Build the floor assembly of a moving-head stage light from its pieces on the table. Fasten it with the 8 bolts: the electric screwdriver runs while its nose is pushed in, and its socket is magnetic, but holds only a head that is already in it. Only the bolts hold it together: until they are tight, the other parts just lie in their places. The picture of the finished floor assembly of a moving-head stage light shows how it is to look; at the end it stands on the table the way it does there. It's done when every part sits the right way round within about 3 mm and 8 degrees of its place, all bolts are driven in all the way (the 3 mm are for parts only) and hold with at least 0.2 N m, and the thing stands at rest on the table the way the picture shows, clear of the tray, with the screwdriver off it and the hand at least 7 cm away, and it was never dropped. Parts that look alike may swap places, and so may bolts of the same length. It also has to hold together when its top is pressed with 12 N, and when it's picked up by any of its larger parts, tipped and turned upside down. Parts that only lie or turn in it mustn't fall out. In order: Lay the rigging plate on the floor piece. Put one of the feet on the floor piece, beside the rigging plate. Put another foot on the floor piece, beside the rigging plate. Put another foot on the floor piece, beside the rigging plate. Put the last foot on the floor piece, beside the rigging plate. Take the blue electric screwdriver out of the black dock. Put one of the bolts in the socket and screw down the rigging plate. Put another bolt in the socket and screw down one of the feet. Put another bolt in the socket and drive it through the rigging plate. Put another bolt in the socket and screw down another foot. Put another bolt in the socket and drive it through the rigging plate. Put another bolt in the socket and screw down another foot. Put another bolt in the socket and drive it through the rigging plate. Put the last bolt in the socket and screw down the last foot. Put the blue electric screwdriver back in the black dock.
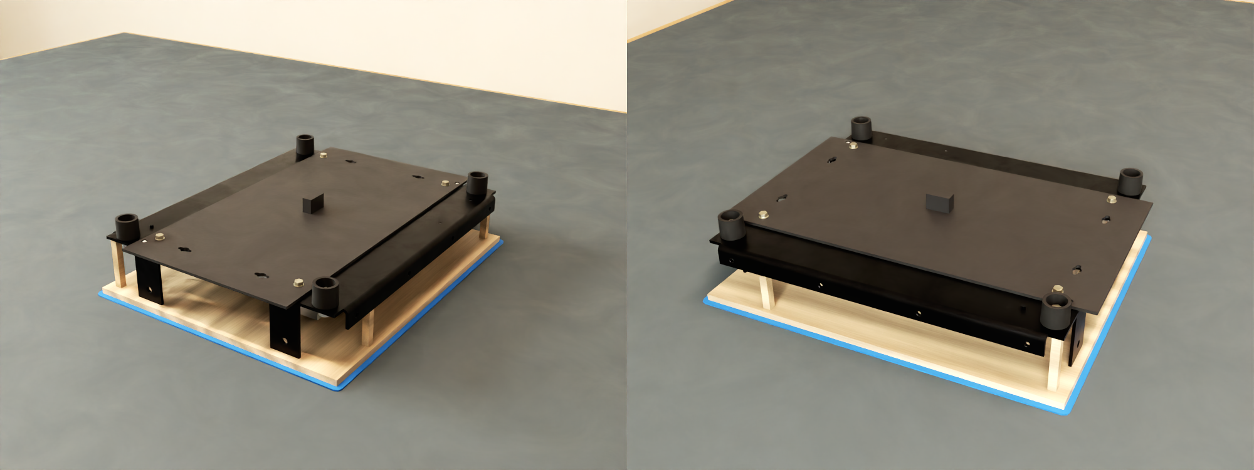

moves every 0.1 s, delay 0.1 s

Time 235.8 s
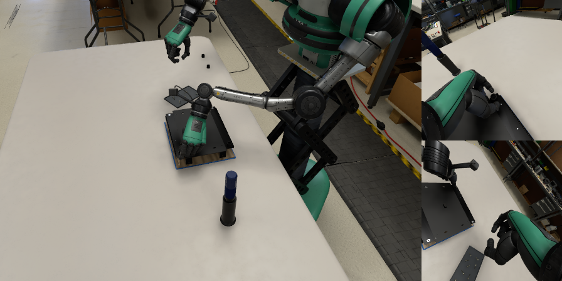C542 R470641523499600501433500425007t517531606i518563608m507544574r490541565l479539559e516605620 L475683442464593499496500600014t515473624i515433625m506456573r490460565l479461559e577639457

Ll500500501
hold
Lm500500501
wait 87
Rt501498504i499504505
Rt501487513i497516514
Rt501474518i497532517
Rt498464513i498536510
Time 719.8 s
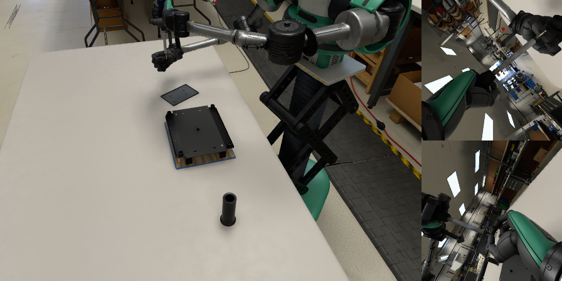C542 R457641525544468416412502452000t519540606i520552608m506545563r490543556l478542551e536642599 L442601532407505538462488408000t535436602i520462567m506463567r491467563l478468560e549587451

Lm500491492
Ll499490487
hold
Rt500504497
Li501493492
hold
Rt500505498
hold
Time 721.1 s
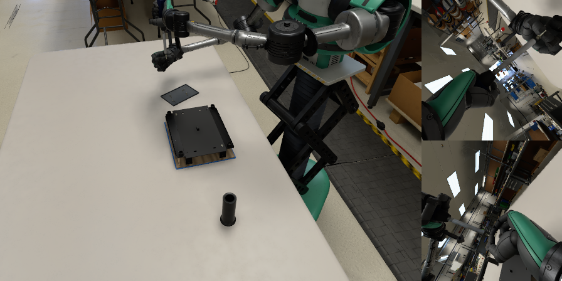C542 R457641525544468416412502452000t518540606i519552608m506545563r490543556l478542551e536642599 L442601532407505537462488408000t535436602i520462567m506463567r491467563l478468560e549587451

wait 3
Lm499491491
hold
hold
Rt500505497
hold
hold
Lr498490489
hold
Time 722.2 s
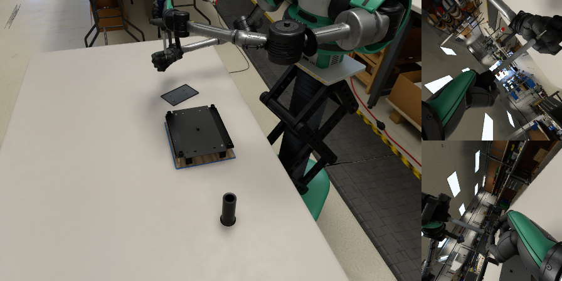C542 R457641525544468416412502452000t518540606i519552608m506545563r490543556l478542551e536642599 L442601532407505537462488408000t535436602i520462567m505463567r490467563l478468560e549587451

hold
hold
Lr499490490
Lm500491492
Ll499490486
hold
hold
Li501494491
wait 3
Li501493492
hold
hold
R500499501 Ll500490487
R500497502500499500500
R499496502500498500500
R499497501500497500500
R500498500 Lr499489490
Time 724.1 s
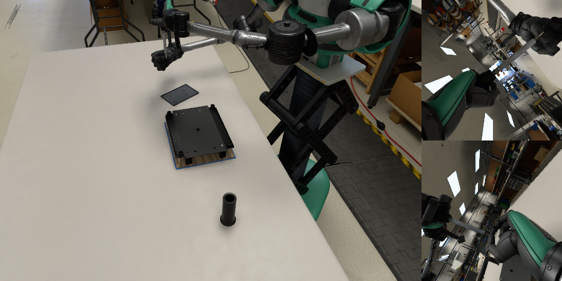C542 R457640526547468418413502450000t518540606i519552608m506545563r490543556l478542551e535642599 L442601532407505537462488408000t535436603i520462567m505463567r491467562l478468560e549587451

hold
hold
R500499500
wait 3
Lr499489491
hold
hold
Ri501496498
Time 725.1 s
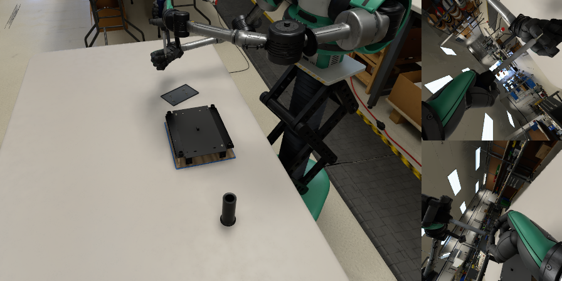C542 R456640525547468418414502450000t518540606i519552608m506545563r490543556l478542551e535642599 L442601532407505537462488408000t535436602i520462567m505463567r491467563l478468560e549587451

hold
Lr499490490
Li500493492
hold
hold
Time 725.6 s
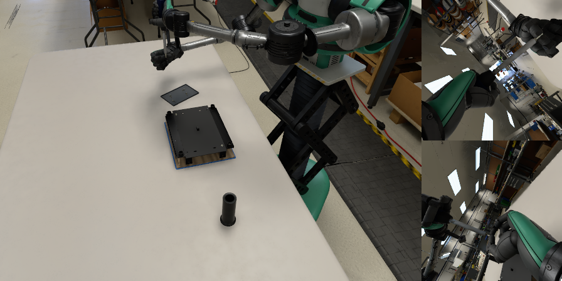C542 R456640525547468418414502450000t518540606i519552608m506545563r490543556l478542551e535642599 L442601532407505537462488408000t535436602i520462567m505463567r491467563l478468560e549587451

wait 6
Li501493492
Lr498490490
hold
hold
R501498499
R501498499500499500500 Lm500491492
R501498499500497500500
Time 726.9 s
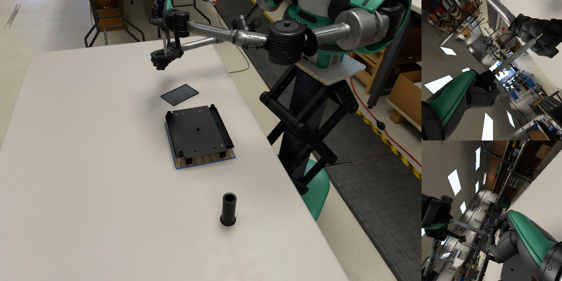C542 R457639525547468418414502449000t518540606i519552608m506545563r490543556l478542551e534641599 L442601532407505537462488408000t535436602i520462567m505463567r490467563l478468560e549587451

R500499499500494500500
R500499499500491500500 Lr499490490
R499499500500489500500
R499500500500487500500t501506497i501495498 Ll499490487
R500500499500487500500
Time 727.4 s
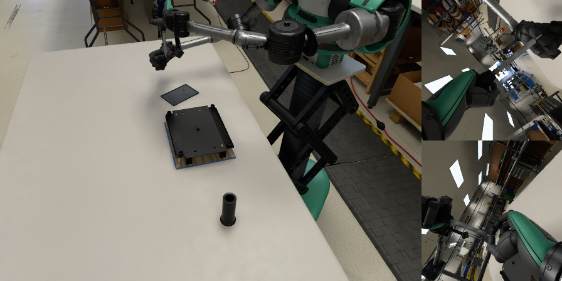C542 R457639526560467427423502436000t518540606i520552608m506545563r490543556l478542551e526638595 L442601532407505537462488408000t535436602i520462567m506463567r491467563l478468560e549587451

R500499499500487500500
R500498500500490501500i500495497
R501498500500493501500
R501499499501495500500 Lm500491491
R501500499
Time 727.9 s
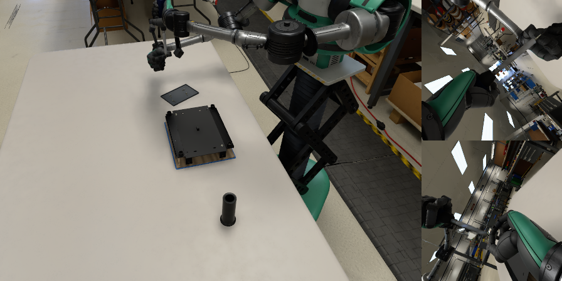C542 R457639526571468438435502424000t517540606i519552608m506545563r490543556l478542551e518635590 L442601532407505537462488408000t535436602i520462567m506463567r491467563l478468560e549587451

R501501500
R501502500
R500502500 Li501493493
hold
hold
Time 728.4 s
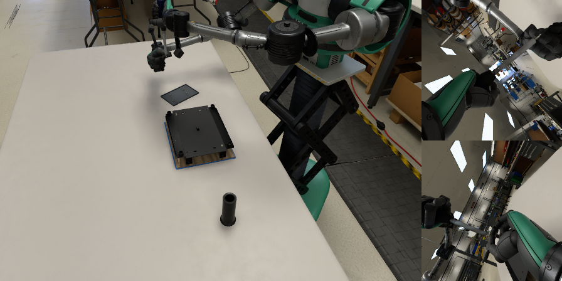C542 R457640526571468438435503424000t518540606i519552608m506545563r490543556l478542551e518634590 L442602532407505537462488408000t535436602i520462567m506463567r491467563l478468560e549587451

R501500500
hold
hold
hold
hold
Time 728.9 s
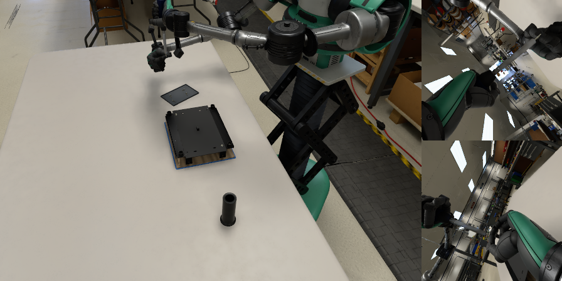C542 R457640526571468438435503424000t518540606i519552608m506545563r490543556l478542551e518634590 L442601532407505537462488408000t535436602i520462567m506463567r491467563l478468560e549587451

Li501493492
hold
hold
hold
Lm499491492
hold
hold
Lr499490490
hold
hold
hold
Lm500491492
Ll500490486
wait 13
Li500493492l499490487
hold
hold
hold
hold
Lm500491491
hold
hold
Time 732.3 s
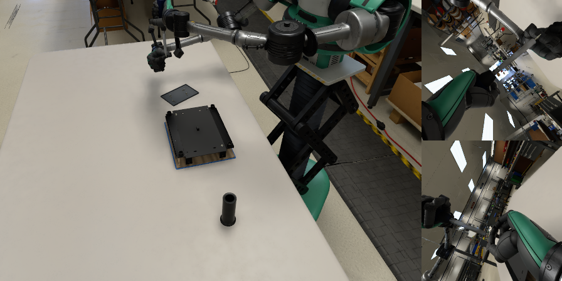C542 R457640526571468438435503424000t518540606i519552608m506545563r490543556l478542551e518634590 L442601532407505537462488408000t535436602i520462567m506463567r491467563l478468560e549587451

Li501493492
Rt500506496
R500500500t500503498i500498499
Rt501500500i500499500
Rt500499500i500501500
Rt500498500i500502500
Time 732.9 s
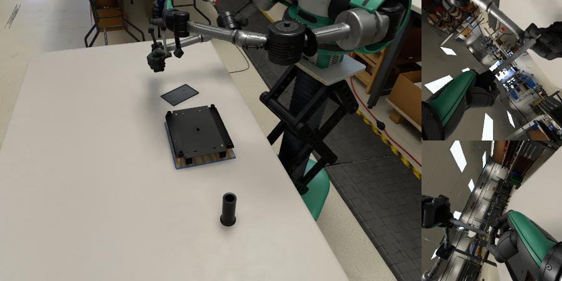C542 R457640526571468438435503424000t518539607i519552608m506545563r490543556l478542551e518634590 L442601532407505537462488408000t535436602i520462567m506463567r491467563l478468560e549587451

Rt500497500i500503500
Rt500496500i500504500m500500501
Rt500496500i499506500m500499505r500500503l500499501
Rm500499506r500498506l501498505
Rm500500506r500499504l500498504
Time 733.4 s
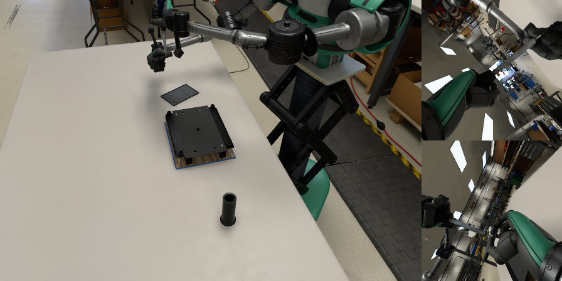C542 R457640526571468438435503424002t518535606i518559608m506544567r490543559l478541552e518634590 L442601532407505537462488408000t535436602i520462567m506463567r491467563l478468560e549587451

Rm500501504r500498506
R501502500500500501500m500500502l501498503 L501498498
R502507500500500503500m500500502r500498503l501499503 L501496494
R504514500500499507500m500500502r500500502 L501500486499498499500
R506519499501498513500m500500502 L502511477499495499500
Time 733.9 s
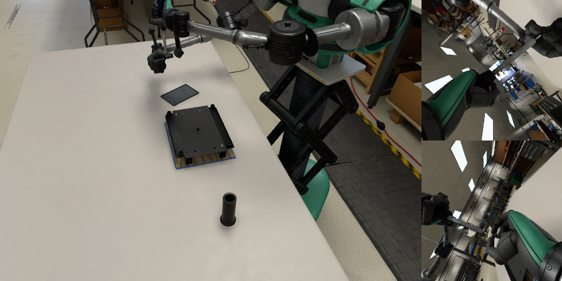C542 R458644526574473438436498424003t518534606i518560608m506545571r490540565l479538558e517634588 L442602528407506536464488408000t535436602i520462567m506463567r491467563l478468560e550586449

R507522499503497520500m500500502l500500501 L503525468500491500500
R507523500505496525500r500500501 L504537464500488500500m499491492
R506522502506495528500i501498499m500499502l500501501 L504542463500486499500
R506521504506494528500t500503499i501496498m500499500r500500499l500501500 L504542464500485499500
R505518506507492528500t500506497i501494497m500500497r500500497l501501498 L504542466500485500500
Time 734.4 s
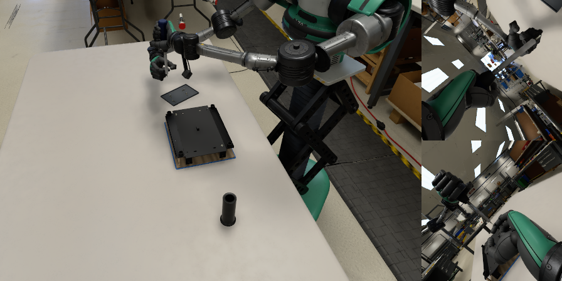C542 R462657527582513445448478417000t518535606i519557607m506544573r490541565l479539559e510629583 L443621508401505513486488402000t535436602i520462567m505463567r491467563l478468560e558598437

R503517508508491527500m500500497 L504544469499485500500i501494491
R502516509508490527500m500500497r500500497l501500497 L503544474499487499500
R503516509508488526500t499497502i499503502m500500502r500500502l500500502 L503540480500489499500
R503516508508486525500i499504502r500500502l500500502 L502533486500493499500
R503516508508484524500 L502523493500496500500m500491492
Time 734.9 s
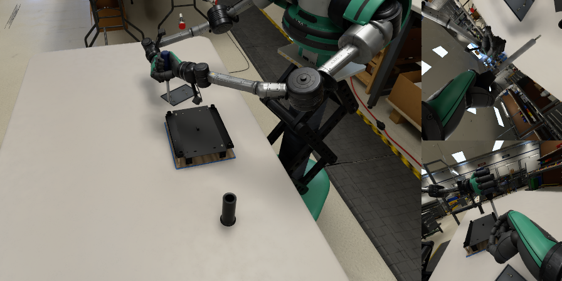C542 R462668532575557467479472406000t517537606i518557607m507544572r490540565l479539558e507625584 L445641497400506495504487401000t535436602i520462567m505463567r491467563l478468560e566616437

R503516508508483523500t500499501m500500502r500500501l500500502 L501513498i501493492
R503517509507482522500r500500501l500500501
R503517509506480521500 L500500500l500490486
R503517509505478520500
R503517510503477519500
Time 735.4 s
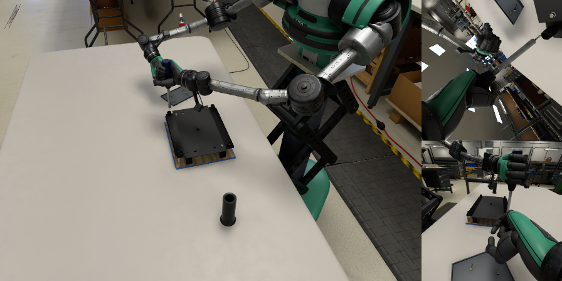C542 R463677538557582494518481403000t517536606i518558608m507544574r490540566l479539559e505622584 L445644496400505494506488401000t535436602i520462567m505463567r491467563l478468560e567620439

R502518512502477518500e498496503
R501518516501477517500
R499518519499477516500
R497518520498478515500
R496519518498480513500
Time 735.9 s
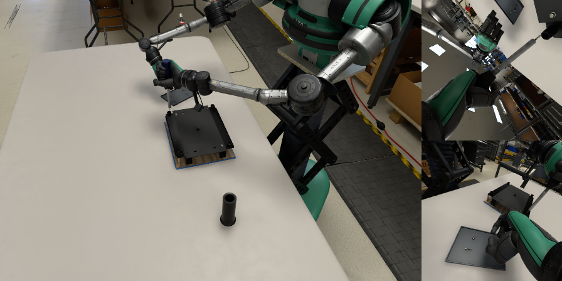C542 R461688548525596512562494422000t517536606i518558608m507544574r490540566l479539559e505621586 L445644496400505494506488401000t535436602i520462567m505463567r491467563l478468560e567620439

R497518513498486510500
R499516507499492506500
R500511502 Ll499490487
hold
R500500499 Lm500491491
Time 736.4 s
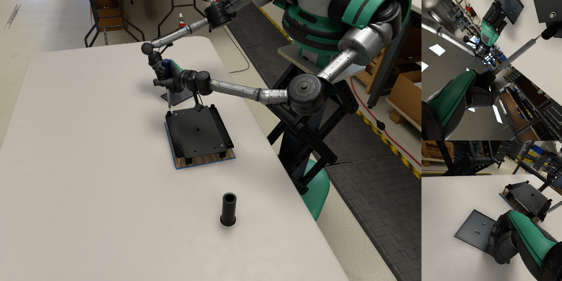C542 R460694550517598513571498429000t517536606i518558608m507544574r490540566l479539559e505622585 L445644496400505494506488401000t535436602i520462567m505463567r491467563l478468560e567620439

hold
hold
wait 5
Lm500491492
Lr498490490
hold
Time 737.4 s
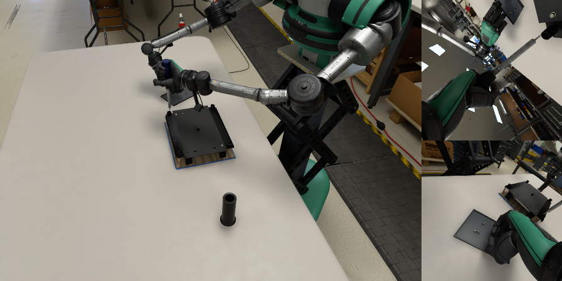C542 R460694550517598513570498429000t517536606i518558608m507544574r490540566l479539559e505622585 L445644496400505494506488401000t535436602i520462567m506463567r490467563l478468560e567620439

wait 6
Lr499490490
hold
Li500493493
hold
hold
hold
hold
hold
Li501493492
hold
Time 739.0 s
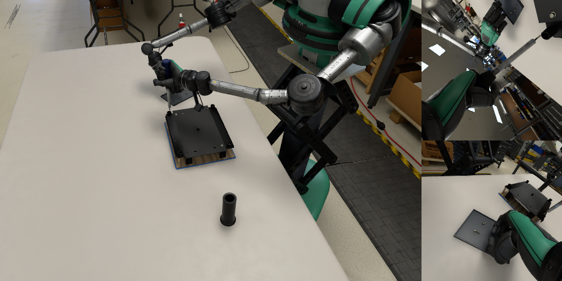C542 R460694550517598513570498429000t517536606i518558608m507544574r490540566l479539559e505622585 L445644496400505494506488401000t535436602i520462567m506463567r491467563l478468560e567620439

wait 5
Lm499491492
hold
hold
Lr499489491
Ll500490486
hold
hold
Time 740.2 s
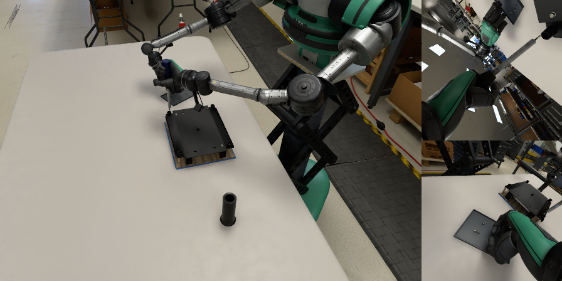C542 R460694550517598513570498429000t517536606i518558608m507544574r490540566l479539559e505622585 L445644496400505494506488401000t535436602i520462567m505463567r491467563l478468560e567620439

Lr499490490
Lm500491491
hold
L501500498
L501502497
L500505496
L500506497
L500505498
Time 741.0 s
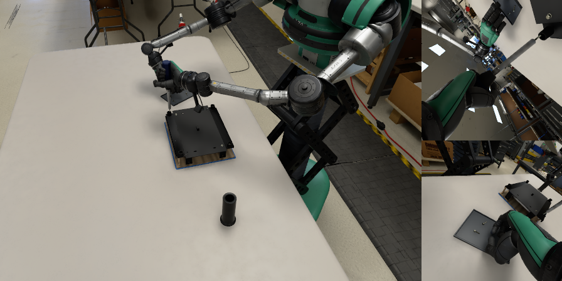C542 R460694550517598513570498429000t517536606i518558608m507544574r490540566l479539559e505622585 L445645495400505494505488401000t535436602i520462567m505463567r491467563l478468560e568621439

hold
L500500500
Ll499490487
hold
hold
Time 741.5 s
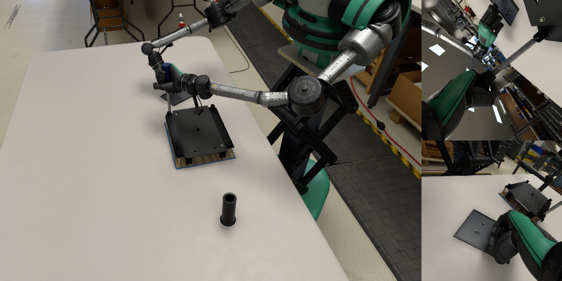C542 R460694550517598513570498429000t517536606i518558608m507544574r490540566l479539559e505622585 L444647495400505494506488401000t535436602i520462567m505463567r491467563l478468560e568622440

hold
hold
Li501494492
hold
hold
hold
Lm500491492
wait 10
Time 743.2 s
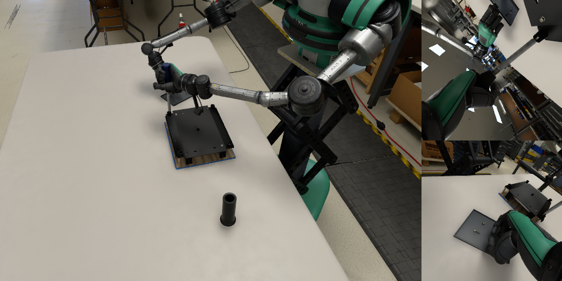C542 R460694550517598513570498429000t517536606i518558608m507544574r490540566l479539559e505622585 L444647495400505494506488401000t535436602i520462567m506463567r491467563l478468560e568622440

L499500501
L498501501
L499501501
L500501500
L501501500
L501501500
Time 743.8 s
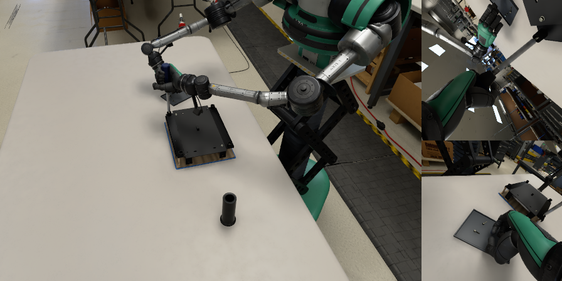C542 R460694550517598513570498429000t517536606i518558608m507544574r490540566l479539559e505622585 L444647495400505494506488401000t535436602i520462567m506463567r491467563l478468560e568622441

L501501500
L501501500
L501501500
L501501500
hold
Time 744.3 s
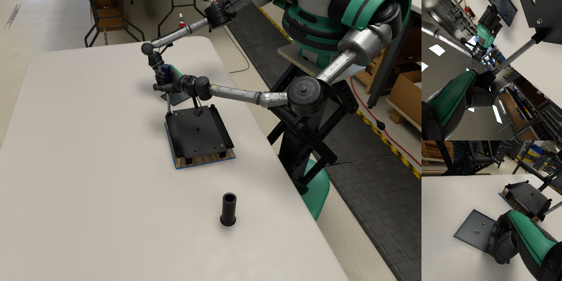C542 R460694550517598513570498429000t517536606i518558608m507544574r490540566l479539559e505622585 L444648495400505494506488401000t535436602i520462567m506463567r491467563l478468560e568623441

Lr498490489
hold
Li501493492
hold
Lr499490490
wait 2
Lm500491491
hold
Ll500490486
hold
L500500500
hold
L500501501
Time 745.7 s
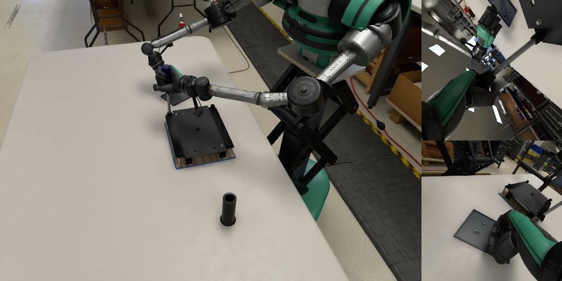C542 R460694550517598513570498429000t517536606i518558608m507544574r490540566l479539559e505622585 L444649495400505494506488401000t535436602i520462567m506463567r491467562l478468560e568623441

L499501501
L499501501i500493492
L499500500
L499500500m500491492l499490487
L499500498
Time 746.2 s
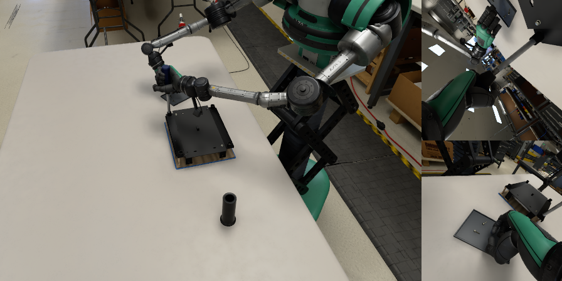C542 R460694550517598513570498429000t517536606i518558608m507544574r490540566l479539559e505622585 L444649495400506494505488401000t535436602i520462567m506463567r491467562l478468560e568623442

L501500498r499489491
L503500498
L503500501i501493492
L501500502m499491492
L499500503
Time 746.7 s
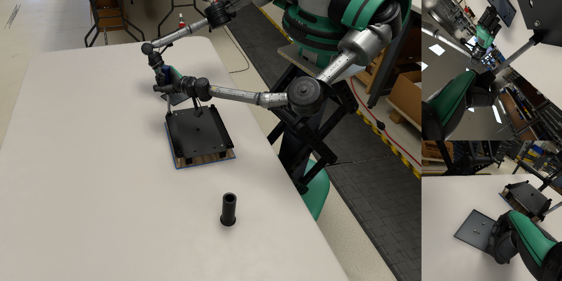C542 R460694550517598513570498429000t517536606i518558608m507544574r490540566l479539559e505622585 L444649495400505494506488401000t535436602i520462567m506463567r491467563l478468560e568623441

L498500501
hold
L500500499
L501500499
hold
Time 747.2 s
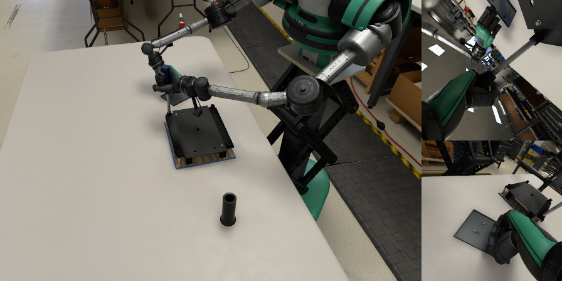C542 R460694550517598513570498429000t517536606i518558608m507544574r490540566l479539559e505622585 L444649495400506494505488401000t535436602i520462567m505463567r491467563l478468560e568623442

hold
Lm500491492
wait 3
Lr499490490
hold
hold
Lm500491491
hold
L500502500
L500505500r498490490
L500506500
L500506500
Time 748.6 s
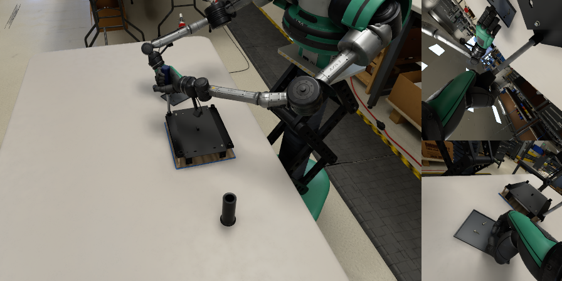C542 R460694550517598513570498429000t517536606i518558608m507544574r490540566l479539559e505622585 L444650495400506494506488401000t535436602i520462567m505463567r490467563l478468560e568623442

hold
L501505500r499490490
L501505500
L501506500l500490487
hold
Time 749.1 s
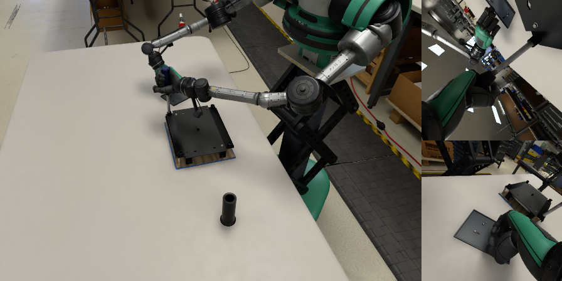C542 R460694550517598513570498429000t517536606i518558608m507544574r490540566l479539559e505622585 L444651495400506494505488401000t535436602i520462567m505463567r490467563l478468560e568623442

Li502493492
hold
L501506500
hold
Li501493492r499490490
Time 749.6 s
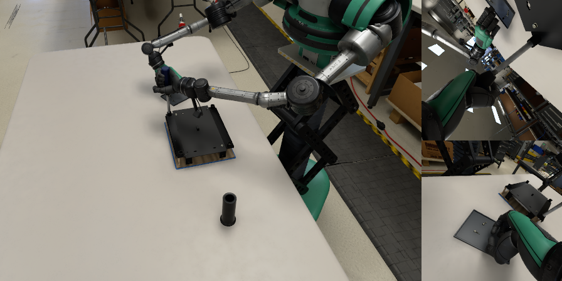C542 R460694550517598513570498429000t517536606i518558608m507544574r490540566l479539559e505622585 L444651495400507494505488401000t535436602i521462567m505463567r490467563l478468560e568623443

hold
L501506500
hold
hold
Li500493492
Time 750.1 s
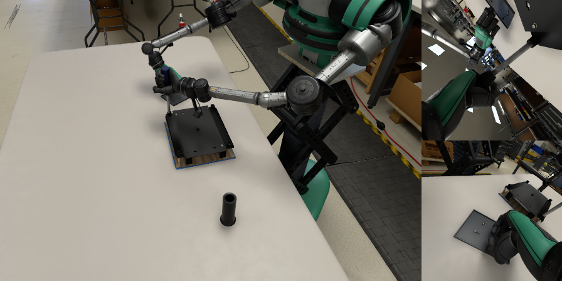C542 R460694550517598513570498429000t517536606i518558608m507544574r490540566l479539559e505622585 L444651495400507494505488401000t535436602i520462567m505463567r490467563l478468560e568623443

L501506500
hold
hold
Lr500490490
L501506500
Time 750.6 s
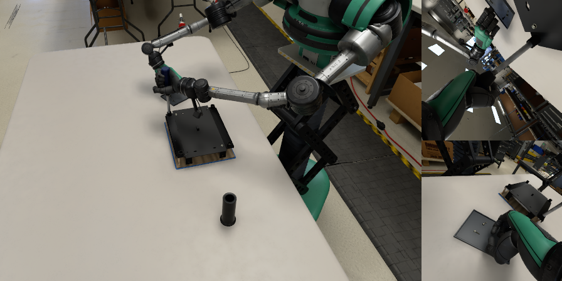C542 R460694550517598513570498429000t517536606i518558608m507544574r490540566l479539559e505622585 L444651495400507494505488401000t535436602i520462567m505463567r491467563l478468560e568623443

Lm501491492
hold
Li501493492
L501506500r499490490
Lm500491492
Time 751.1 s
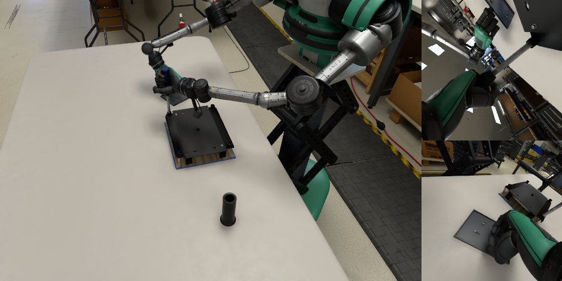C542 R460694550517598513570498429000t517536606i518558608m507544574r490540566l479539559e505622585 L443651495400507494505488401000t535436602i520462567m506463567r491467563l478468560e568623443

hold
hold
L501506500
Lm499491492
hold
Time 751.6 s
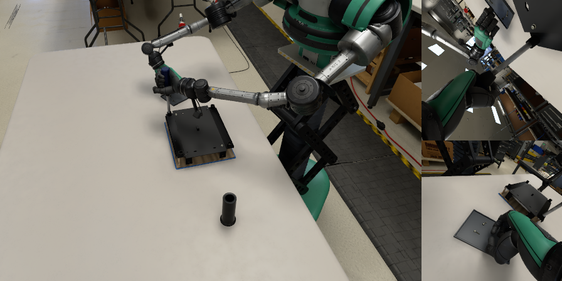C542 R460694550517598513570498429000t517536606i518558608m507544574r490540566l479539559e505622585 L443651495400507494505488401000t535436602i520462567m506463567r491467563l478468560e568623443

L502506500r498490490
hold
L501506500
hold
hold
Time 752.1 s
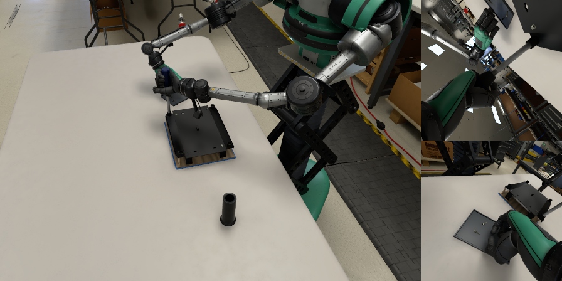C542 R460694550517598513570498429000t517536606i518558608m507544574r490540566l479539559e505622585 L443652495400507494505488401000t535436602i520462567m505463567r490467563l478468560e568624443

hold
L501506500
hold
hold
Lr499490490
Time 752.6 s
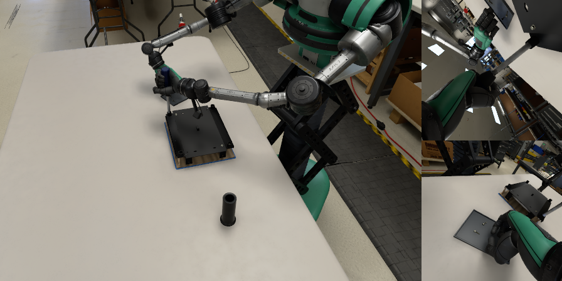C542 R460694550517598513570498429000t517536606i518558608m507544574r490540566l479539559e505622585 L443652495400507494505488401000t535436602i520462567m505463567r490467563l478468560e568624443

L502506500
Lm501491491
Ll499490487
Lr500489491
hold
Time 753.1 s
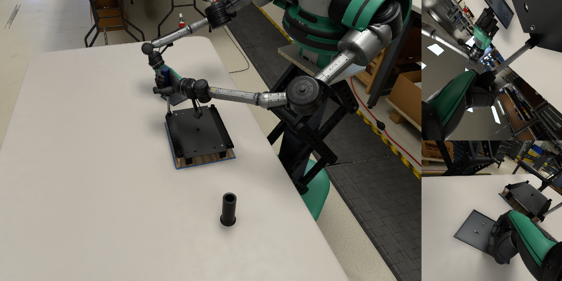C542 R460694550517598513570498429000t517536606i518558608m507544574r490540566l479539559e505622585 L444652495400507494506488401000t535436602i520462567m506463567r491467562l478469560e568624443

hold
hold
Li502493492m500491492
hold
hold
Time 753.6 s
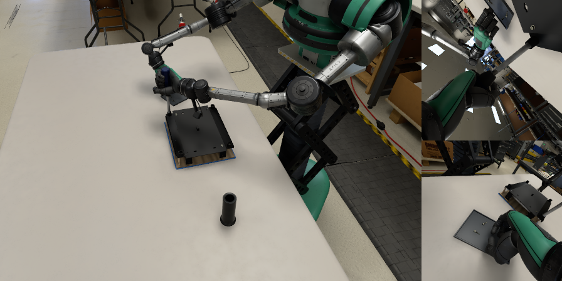C542 R460694550517598513570498429000t517536606i518558608m507544574r490540566l479539559e505622585 L444652495400507494505488401000t535436602i520462567m506463567r491467563l478469560e568624443

Lr498490490
Li501493492m499491491
hold
hold
Ll500490487
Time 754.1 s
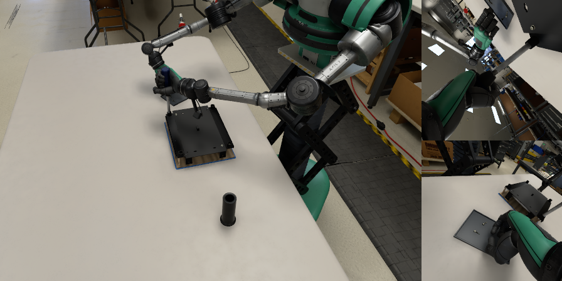C542 R460694550517598513570498429000t517536606i518558608m507544574r490540566l479539559e505622585 L444652495400507494505488401000t535436602i521462567m505463567r490467563l478469560e568624443

L501505500i500493492
L501504500
L501501500
L501497500m500491492
L501493500
